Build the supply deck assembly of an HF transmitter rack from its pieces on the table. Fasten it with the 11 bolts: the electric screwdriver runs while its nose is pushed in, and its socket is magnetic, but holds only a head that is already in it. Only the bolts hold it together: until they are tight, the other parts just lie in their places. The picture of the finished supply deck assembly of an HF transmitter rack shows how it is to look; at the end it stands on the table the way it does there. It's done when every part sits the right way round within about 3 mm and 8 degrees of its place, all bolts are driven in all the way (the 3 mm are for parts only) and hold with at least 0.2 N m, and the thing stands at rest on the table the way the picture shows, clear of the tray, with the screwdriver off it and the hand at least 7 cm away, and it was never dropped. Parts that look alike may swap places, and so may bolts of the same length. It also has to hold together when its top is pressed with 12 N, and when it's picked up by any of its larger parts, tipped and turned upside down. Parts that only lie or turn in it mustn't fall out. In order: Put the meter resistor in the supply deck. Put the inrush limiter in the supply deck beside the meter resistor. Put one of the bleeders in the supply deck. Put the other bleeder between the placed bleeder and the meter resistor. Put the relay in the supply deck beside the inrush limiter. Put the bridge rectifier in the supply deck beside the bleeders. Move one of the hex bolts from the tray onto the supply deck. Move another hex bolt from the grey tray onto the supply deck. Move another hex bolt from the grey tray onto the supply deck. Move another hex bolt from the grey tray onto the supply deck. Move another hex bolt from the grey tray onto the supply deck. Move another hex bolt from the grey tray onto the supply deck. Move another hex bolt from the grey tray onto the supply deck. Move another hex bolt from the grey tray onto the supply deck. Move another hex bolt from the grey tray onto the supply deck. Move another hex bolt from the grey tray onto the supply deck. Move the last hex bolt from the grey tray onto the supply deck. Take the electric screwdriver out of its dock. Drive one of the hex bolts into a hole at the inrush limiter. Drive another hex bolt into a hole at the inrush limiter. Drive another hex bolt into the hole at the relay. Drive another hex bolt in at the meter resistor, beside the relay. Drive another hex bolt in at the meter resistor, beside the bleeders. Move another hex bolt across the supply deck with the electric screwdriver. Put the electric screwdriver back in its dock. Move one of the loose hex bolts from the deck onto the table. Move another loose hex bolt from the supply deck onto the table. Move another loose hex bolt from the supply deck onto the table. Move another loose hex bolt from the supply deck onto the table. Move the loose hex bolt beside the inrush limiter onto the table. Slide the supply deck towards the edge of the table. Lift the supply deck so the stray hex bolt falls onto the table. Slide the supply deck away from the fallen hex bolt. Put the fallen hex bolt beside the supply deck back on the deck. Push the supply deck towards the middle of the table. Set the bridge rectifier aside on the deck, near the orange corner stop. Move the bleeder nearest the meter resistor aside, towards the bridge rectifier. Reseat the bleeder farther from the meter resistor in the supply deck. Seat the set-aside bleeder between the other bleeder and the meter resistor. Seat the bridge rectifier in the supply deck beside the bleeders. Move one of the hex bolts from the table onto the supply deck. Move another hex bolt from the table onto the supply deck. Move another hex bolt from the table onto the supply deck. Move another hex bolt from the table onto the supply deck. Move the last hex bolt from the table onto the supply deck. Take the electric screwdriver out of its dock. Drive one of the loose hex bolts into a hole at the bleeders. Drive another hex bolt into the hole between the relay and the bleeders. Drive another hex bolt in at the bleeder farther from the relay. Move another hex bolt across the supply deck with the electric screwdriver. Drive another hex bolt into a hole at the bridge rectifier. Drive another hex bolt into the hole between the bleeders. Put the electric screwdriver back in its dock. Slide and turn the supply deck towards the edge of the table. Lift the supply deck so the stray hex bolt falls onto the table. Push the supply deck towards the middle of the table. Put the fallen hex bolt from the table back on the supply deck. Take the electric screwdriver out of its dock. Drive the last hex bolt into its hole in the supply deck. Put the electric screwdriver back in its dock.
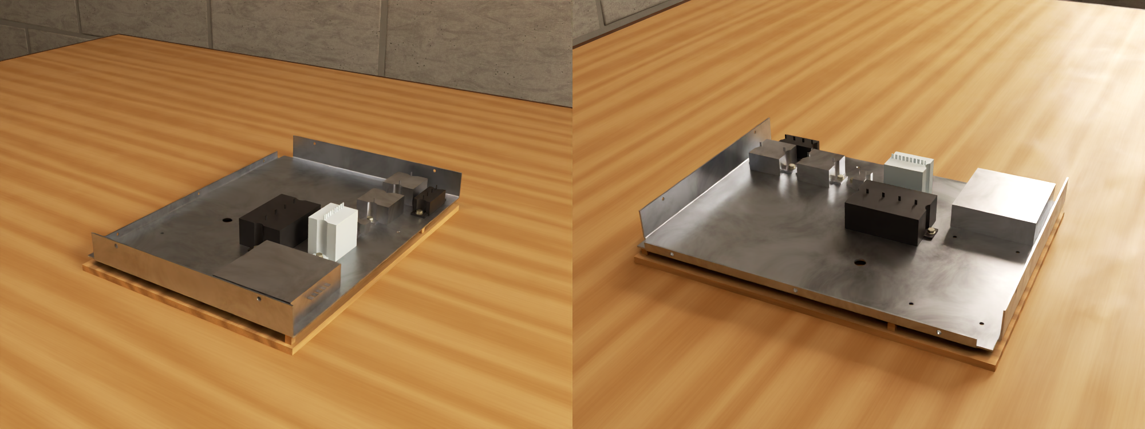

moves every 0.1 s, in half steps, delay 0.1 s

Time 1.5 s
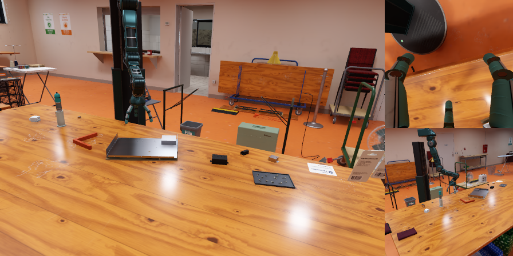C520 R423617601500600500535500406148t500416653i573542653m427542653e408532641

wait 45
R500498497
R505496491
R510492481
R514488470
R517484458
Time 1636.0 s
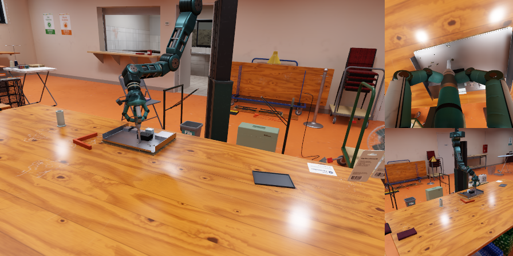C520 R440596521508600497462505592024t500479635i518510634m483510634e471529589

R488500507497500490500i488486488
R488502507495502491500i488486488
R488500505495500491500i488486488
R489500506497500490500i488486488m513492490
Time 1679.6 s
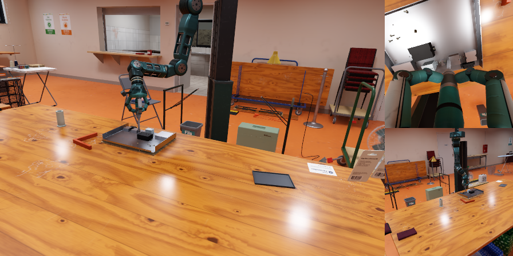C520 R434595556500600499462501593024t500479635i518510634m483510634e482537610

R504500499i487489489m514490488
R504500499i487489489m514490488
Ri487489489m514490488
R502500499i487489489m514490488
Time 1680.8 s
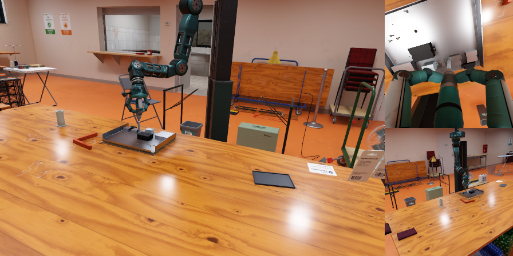C520 R435595556499600500463500593024t500479635i518510634m483510634e482538610

R506496498i487489489m514490488
R504498499i487489489m514490488
R503500500i487489489m514490488
R500500503499500498500i487489489m514490488
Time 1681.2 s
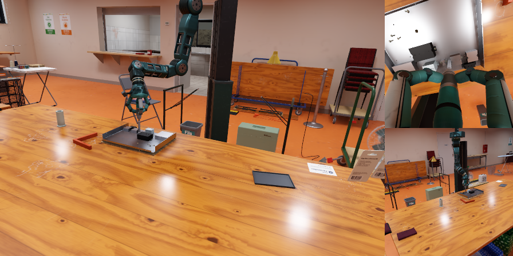C520 R435595555499600499463500593024t500479635i518510634m483510634e483538610

R497500505i487489489m514490487
R497500503i487489489m514490487
R497500497i487489489m514490488
R502500496i487489489m514490488
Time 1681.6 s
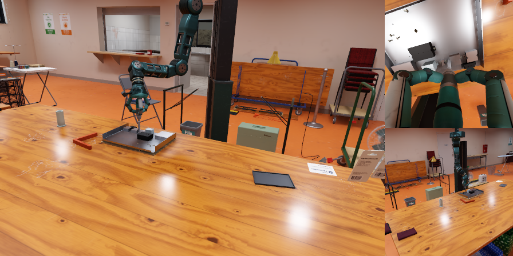C520 R435595556500600499462501593024t500479635i518510634m483510634e482538610

R504502499i487489489m514490488
Ri487489489m514490488
R500502503i487489489m514490488
R497502500i487489490m514490488
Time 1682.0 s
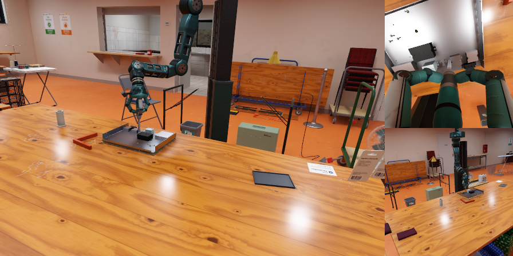C520 R435595556499600499463501593024t500479635i518510634m483510634e483538610

R496504495i487489490m514490488
R497504497i487489489m514490488
R500504500i487489489m514490488
R501506502i487489489m514490488
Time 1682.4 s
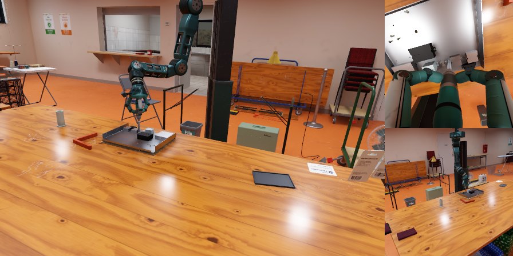C520 R434596555500600499463501593024t500479635i518510634m483510633e482537610

R498508501i487489489m514490488
R498508501i487489489m514490488
R498508501i487489489m514490488
Ri487489490m514490489
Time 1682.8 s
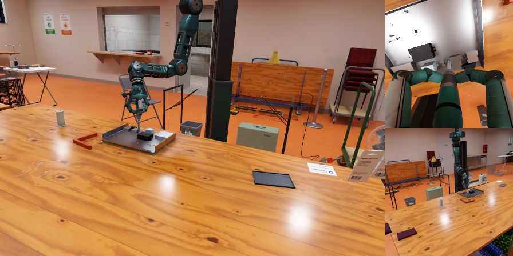C520 R434596555500600499462501593024t500479635i518510634m483510633e482537610

Ri487490490m514490489
R499508498i487490490m514490489
Ri487490490m514490489
R502506499i487490490m514490489
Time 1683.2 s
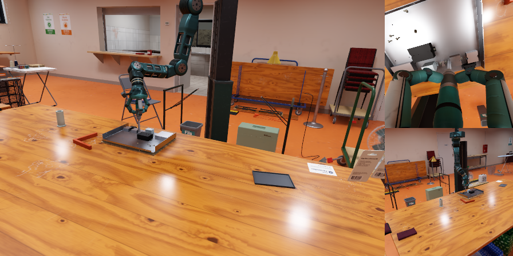C520 R434596555500600499463501593024t500479635i518510634m483510633e482537610

Ri487490490m514490489
R503506500i487490490m514490489
R503508503i487490490m514490489
R501508504i487490490m514490489
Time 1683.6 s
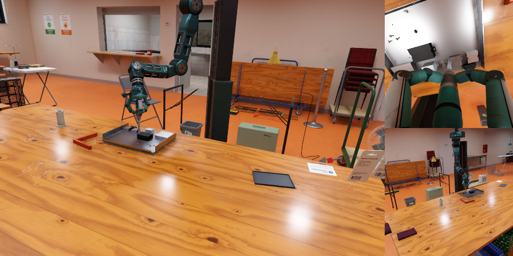C520 R435596555500600499463501593024t500479635i518510634m483510633e482538610

R500508503i487490490m514490489
Ri487490490m514490489
R500508500i487490490m514490489
Ri487490490m514490489
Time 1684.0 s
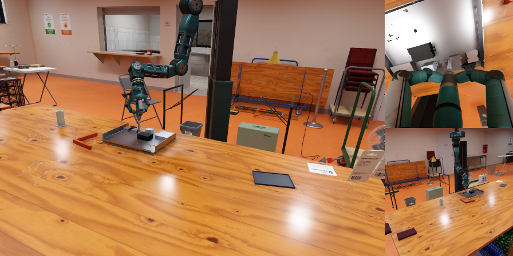C520 R435596556499600499463501593024t500479635i518510634m483510633e482538610

R500510500i487490490m514490489
Ri487490490m514490489
Ri487490490m514490489
Ri487490490m514490489
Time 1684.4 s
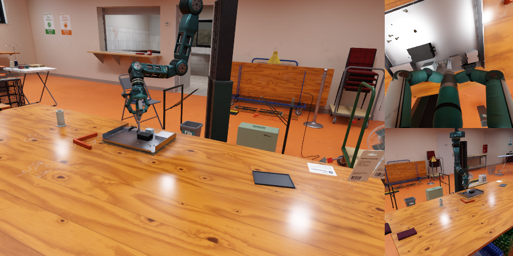C520 R435597556499600499463501593024t500479635i518510634m483510633e482538610

Ri487490490m514490489
R498504501i487490490m514490489
R498500501i487490490m514490489
R501498502i487490490m514490489
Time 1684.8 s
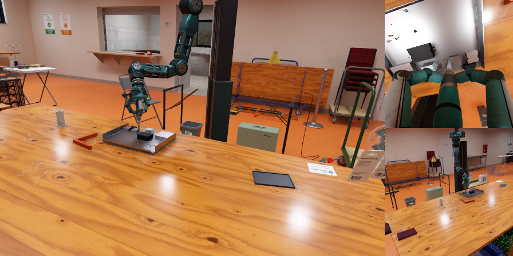C520 R434597556499600499462501593024t500479635i518510634m483510633e482538610

Ri487490490m514490489
R501502502t500511492i487490489m514490488
Ri487490489m514490488
Ri487490489m514490488
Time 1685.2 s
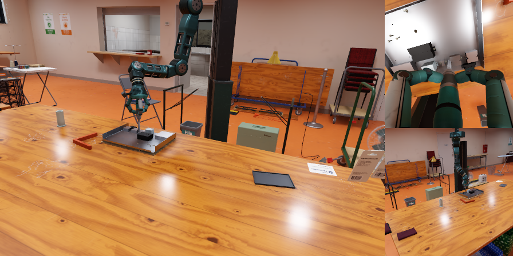C520 R435596556499600499462501593024t500479635i518510634m483510633e482538610

Ri487490490m514490489
Ri487490490m514490489
Ri487490490m514490489
Ri487490489m514490488
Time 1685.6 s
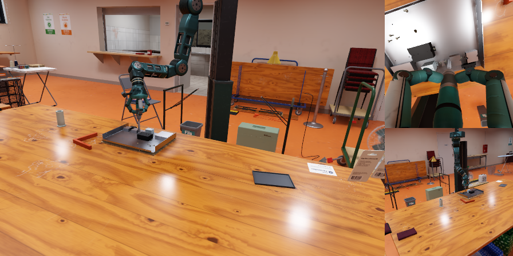C520 R435596556499600499463501593024t500479635i518510634m483510633e482538610

Ri487490489m514490488
Ri487490490m514490489
Ri487490490m514490489
Ri487490490m514490489
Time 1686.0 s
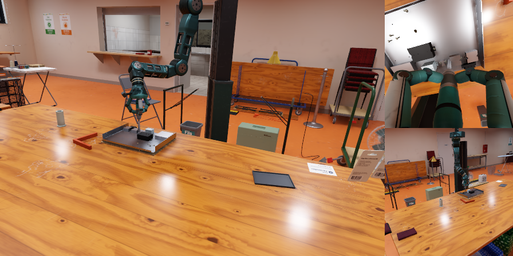C520 R435596556499600499463501593024t500479635i518510634m483510633e482538610

Ri487490490m514490489
Ri487490490m514490489
Ri487490490m514490489
Ri487490490m514490489
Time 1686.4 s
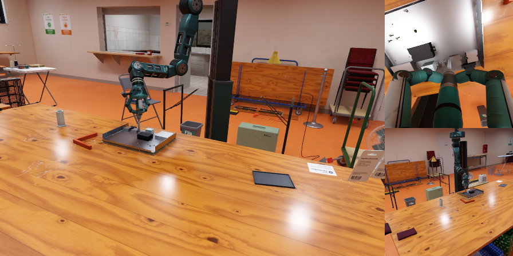C520 R435596556499600499463501593024t500479635i518510634m483510633e482538610

R503506500501500502500i487490490m514490489
R503510500503500503500i487490490m514490489
R504512499503500503500i487490490m514490489
R504512499i487490490m514490489
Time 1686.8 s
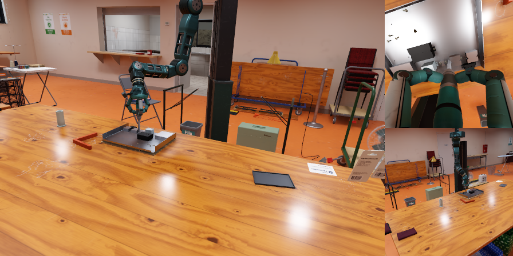C520 R435596556498600499463500593024t500479635i518510634m483510633e483538610

R502512499503500503500i487490490m514490489
R503510500i487490490m514490489
R504510499503500503500i487490490m514490489
R506510498i487490490m514490489
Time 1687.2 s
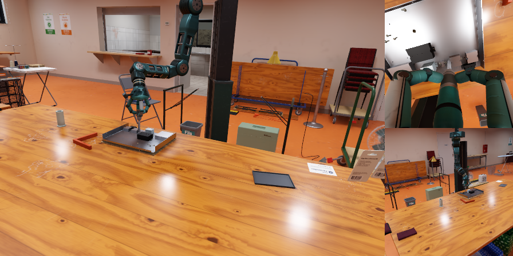C520 R435597555496600500462498593024t500479634i518510634m483510633e484538610

R506512498503500503500i487490490m514490489
Ri487490490m514490489
Ri487490490m514490489
R500512500i487490490m514490489
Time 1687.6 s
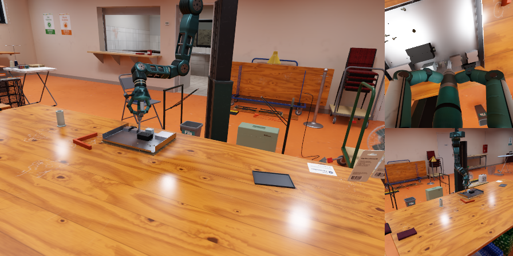C520 R436597555494600502463496593024t500479634i518510633m483510633e485538611

Ri487490490m514490489
Ri487490490m514490489
Ri487490490m514490489
Ri487490490m514490489
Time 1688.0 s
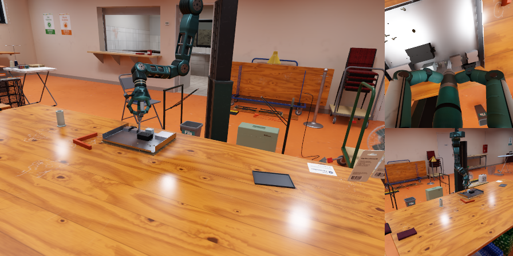C520 R436598555494600502463496593024t500479634i518510633m483510633e485538611

Ri487490490m514490489
Ri487490490m514490489
Ri487490490m514490489
Ri487490490m514490489
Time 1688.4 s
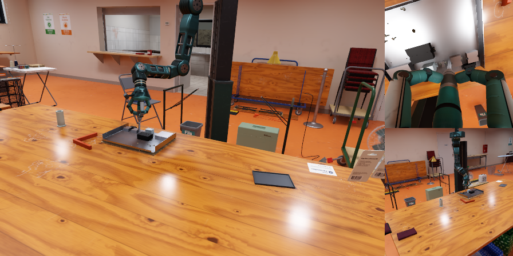C520 R436598555494600502463496593024t500479634i518510633m483510633e485538611

Ri487490490m514490489
Ri486490490m514490489
Ri486490490m514490489
Ri486490490m514490489
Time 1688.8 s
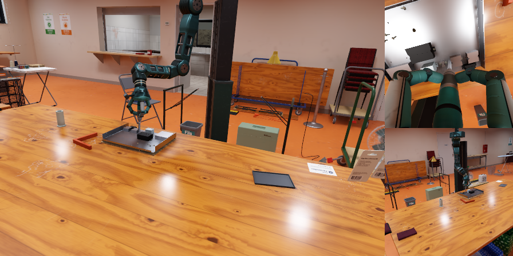C520 R436598555494600502462496592024t500479634i518511634m483510633e485538611

Ri486490490m514490489
R498504501i486490490m514490489
R498500501i486490490m514490489
R500498500i486490490m514490489
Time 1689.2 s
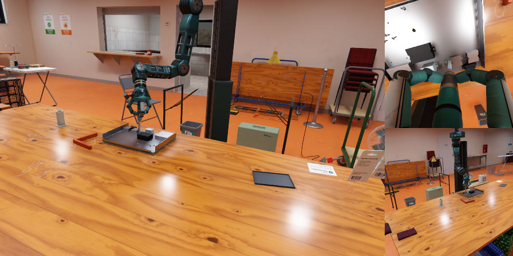C520 R436598555494600502462496593025t500479634i518511634m483510633e485538611

R500496500i486490490m514490489
Ri486490490m514490489
Ri486490490m514490489
Ri486490489m514490488
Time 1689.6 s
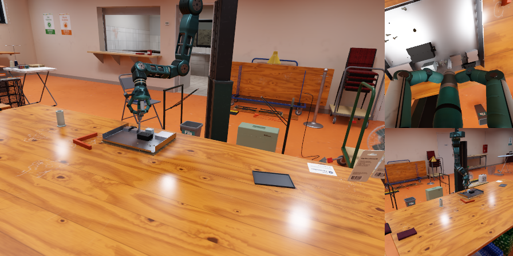C520 R436597555494600502462496593024t500479634i518511634m483510634e485538611

Ri486490489m514491488
Ri486490489m514491488
Ri486490489m514491488
Rt500511493i486490489m514491488
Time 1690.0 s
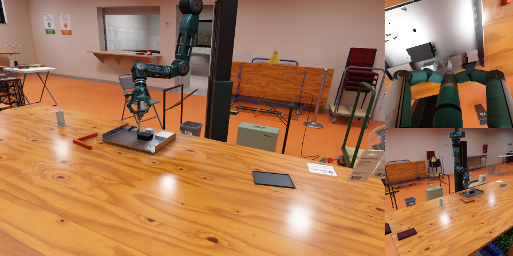C520 R436597555494600502462496593024t500479634i518511634m483510634e485538611

R498498501i486490489m514491488
R498494501i486490489m514491488
R500492500i486490489m514491488
R500490500i486490489m514491488
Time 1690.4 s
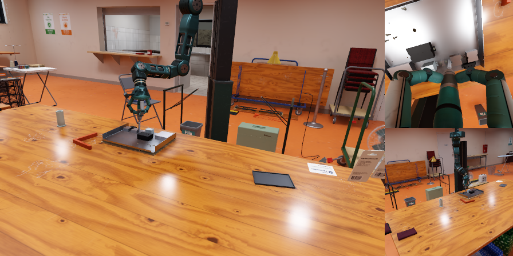C520 R436597555494600502462496593024t500479634i518511634m483510634e485538611

Ri486490489m514491488
Ri486490489m514491488
Ri486490489m515491488
Ri486490489
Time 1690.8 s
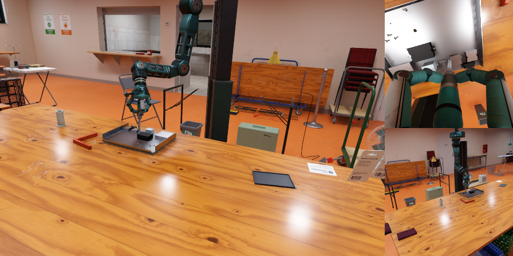C520 R436596555494600502462496593024t500479634i518511634m483510634e485538611

Ri486490489
Ri486490489
Ri486490489
Ri486490489
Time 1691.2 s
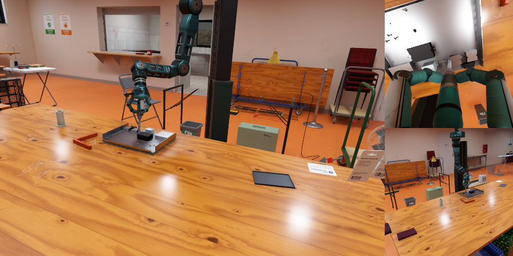C520 R436596555494600502463496593024t500479634i518511634m483510634e485538611

Ri486490489
Ri485490489
Ri485490489
Ri485490489
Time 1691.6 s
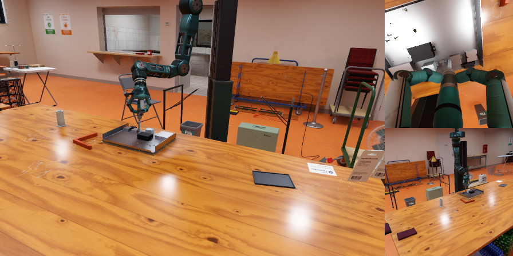C520 R436596555494600502463496593024t500479634i518511634m483510634e485538611

Ri485490489
Ri485490489
Ri485490489
Ri485490489
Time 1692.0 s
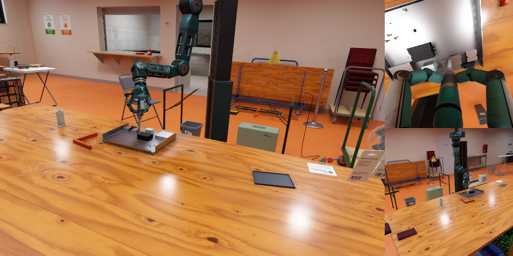C520 R436596555494600502463496593024t500479634i518511634m483510634e485538611

Ri485490489
Ri485490489
Ri485490489
Ri485490489
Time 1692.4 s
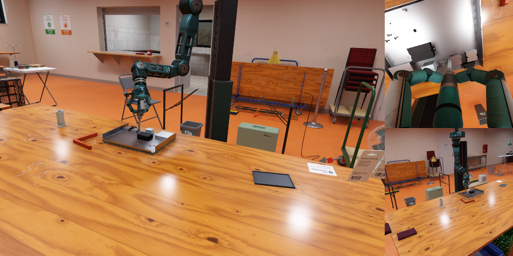C520 R436596555494600502463496593024t500479634i518511634m483510634e485538611

Ri485490489
Ri485490489
Ri485490489
Ri485490489
